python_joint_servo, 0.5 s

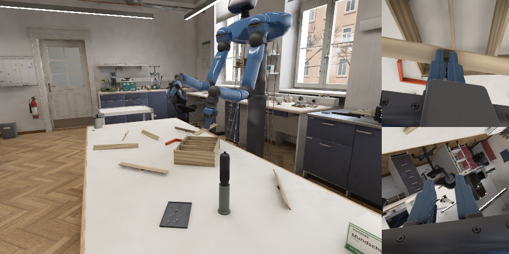R joints -18 25 85 33 -57 -14, 685 82 371, 58 66 -48, -58 75 32, 29. L joints 17 12 89 12 -96 112, 521 303 179, 14 -17 -98, 80 60 1, 7. Torso joints 816. Base. Camera 1165 1521 501, -39 -89 -23, -91 41 -2
right.servo_j([-0.307, 0.435, 1.481, 0.568, -0.991, -0.247])
right.gripper.move(0.029)
left.servo_j([0.295, 0.205, 1.559, 0.202, -1.674, 1.948])
left.gripper.move(0.007)
torso.move(0.816)
base.move(0.000, 0.000, 0.000)

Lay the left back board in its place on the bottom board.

right.servo_j([-0.306, 0.432, 1.485, 0.568, -0.993, -0.248])
right.gripper.move(0.026)
left.servo_j([0.351, 0.317, 1.274, 0.007, -1.589, 2.156])
left.gripper.move(0.000)
